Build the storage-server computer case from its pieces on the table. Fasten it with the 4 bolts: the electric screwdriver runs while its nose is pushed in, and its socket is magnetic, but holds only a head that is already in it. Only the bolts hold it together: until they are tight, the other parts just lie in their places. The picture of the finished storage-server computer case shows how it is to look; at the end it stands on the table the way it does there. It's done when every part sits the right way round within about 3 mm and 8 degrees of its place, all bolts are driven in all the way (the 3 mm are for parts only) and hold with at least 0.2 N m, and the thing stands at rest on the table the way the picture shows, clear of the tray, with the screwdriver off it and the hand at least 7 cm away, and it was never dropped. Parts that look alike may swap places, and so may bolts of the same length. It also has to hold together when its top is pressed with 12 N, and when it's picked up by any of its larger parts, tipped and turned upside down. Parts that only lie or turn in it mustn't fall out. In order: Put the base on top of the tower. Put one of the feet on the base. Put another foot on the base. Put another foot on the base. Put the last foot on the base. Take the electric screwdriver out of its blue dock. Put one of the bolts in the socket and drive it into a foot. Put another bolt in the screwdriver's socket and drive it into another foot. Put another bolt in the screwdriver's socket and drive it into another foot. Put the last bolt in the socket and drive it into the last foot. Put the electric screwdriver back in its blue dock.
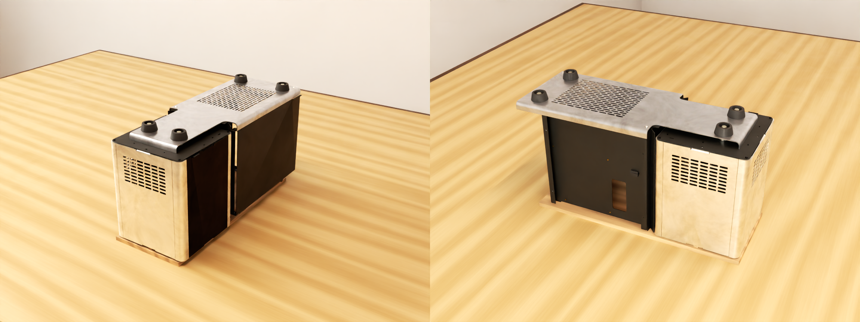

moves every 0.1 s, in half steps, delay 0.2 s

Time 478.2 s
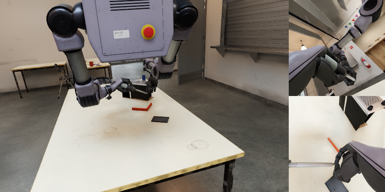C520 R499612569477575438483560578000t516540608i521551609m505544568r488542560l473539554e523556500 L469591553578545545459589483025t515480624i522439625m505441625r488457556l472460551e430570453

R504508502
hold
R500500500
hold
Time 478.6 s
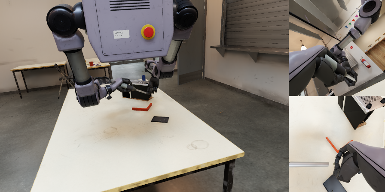C520 R501614570477575438483560578000t516540608i521551609m505544569r489541561l473538555e524555501 L469591553578545545459589483025t515480624i522439625m505441625r488457556l472460551e430570453

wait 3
Ri500498498
Rt501502499i500497498m500500499r500501499l500501499
Rt501503499m500500498
Rr500501498l500501498
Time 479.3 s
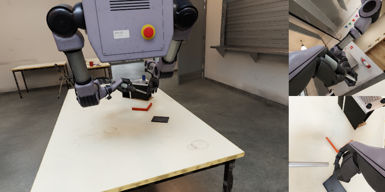C520 R501614570477575438483560578000t516540608i521551609m505544569r489541561l473538555e524555501 L469591553578545545459589483025t515480624i522439625m505441625r488457556l472460551e430570453

Rm500500498
hold
Rr500500499
hold
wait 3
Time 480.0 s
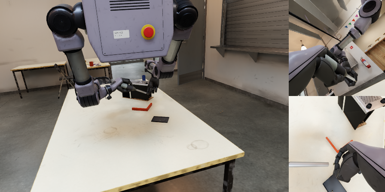C520 R501614570477575438483560578000t516541608i521552609m505544566r488542558l473539553e524555501 L469591553578545545459589483025t515480624i522439625m505441625r488457556l472460551e430570453

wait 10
Rt500502499
hold
hold
hold
hold
hold
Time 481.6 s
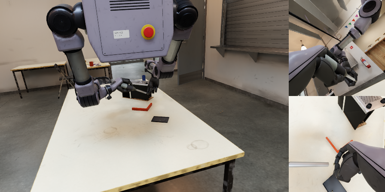C520 R501614570477575438483560578000t515541608i521551609m505544566r488542558l473539553e524555501 L469591553578545545459589483025t515480624i522439625m505441625r488457556l472460551e430570453

hold
hold
Li498522490
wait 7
Lm500516491
hold
R497498499500498500500
R493492495502496503500
R489488493501494506500
R488488491501492506500
R490488494500494504500
R491492496
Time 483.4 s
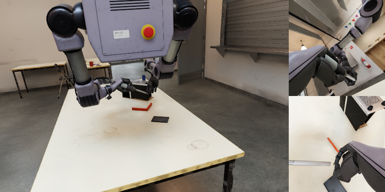C520 R500612569477575438479559578000t515541608i521551609m505544566r488542558l473539553e524556500 L469591553578545545459589483025t515480624i522439625m505441625r488457556l472460551e430570453

R494496497
hold
Rt502502499
hold
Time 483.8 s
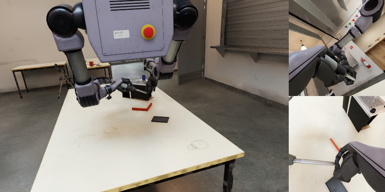C520 R498611568477574437476558578000t515541608i521551609m505544566r488542558l473539553e523556499 L469591553578545545459589483025t515480624i522439625m505442625r488457556l472460551e430570453

hold
hold
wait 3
R500500500507504505500
R500500500517508509500
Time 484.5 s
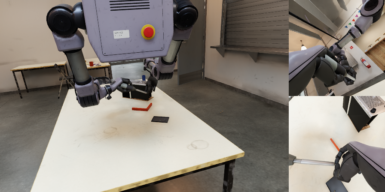C520 R498611568477574437476558578000t515541608i521551609m505544566r488542558l473539553e523556499 L469591553578545545459589483025t515480624i522439625m505442625r488457556l472460551e430570453

R502500499519510510500
R502498499520512511500i500496498
R502496499519514512500 Lm500516492
R503498498519512512500
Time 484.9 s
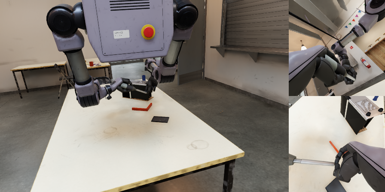C520 R498611569471578445477550584000t515541608i521551609m505544566r488542558l473539553e525561494 L469591553578545545459589483025t515480624i522439625m505442625r488457556l472460551e430570453

R502498496519512512500
R502500496520512511500
R501502497520512511500
R499502498519512512500
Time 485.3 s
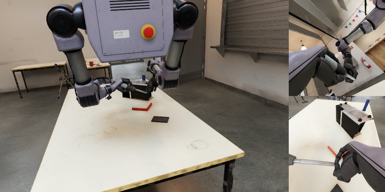C520 R498610569459582460482535592000t515540608i521551609m505544566r488542558l473539553e528566485 L469590553578544545459590483025t516480624i522439625m505441625r488457556l472460551e430570453

R499502498519512512500
R499502498519512512500
R499500498519514512500
R502498499520514511500
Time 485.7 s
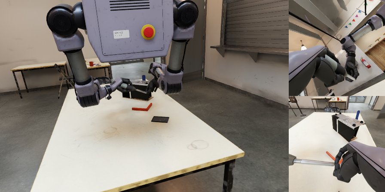C520 R498611569450583476488521597000t515540608i521551609m505544566r488542558l473539553e531570476 L469591553578544545459589483025t516480624i522439625m505442625r488457556l472460551e430570453

R503498498520512511500
R502500496520512511500
R502500496519512512500
R500502496518512511500
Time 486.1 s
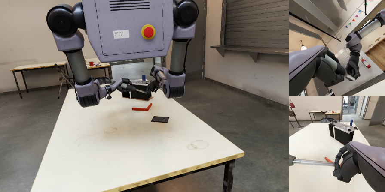C520 R498610569441581493496506600000t515540608i521551609m505544566r488542558l473539553e532573467 L469590553578544545459589483025t516480624i522439625m505442625r488457556l472460551e430570453

R499504498518512511500
R496504498520512511500
R499502498520512511500
R501500497520512511500
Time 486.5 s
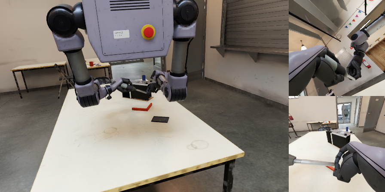C520 R498610569435576509504492600000t516540608i521551609m505544566r488542558l473539553e533574459 L469591553578545545459589483025t516480624i522439625m505442625r488457556l472460551e430570453

R502500499519514512500
R502500499519512512500
R501502497520512511500 Lt504459484
R502502499520512511500
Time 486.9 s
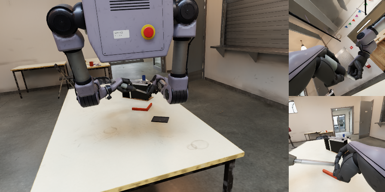C520 R498610569431569524513480597000t516540608i521551609m505544566r488542558l473539553e533574453 L469591553578545545459589483025t516480624i522439625m505442625r488457556l472460551e430570453

R500502500512508509500
R500500500i500497498
hold
hold
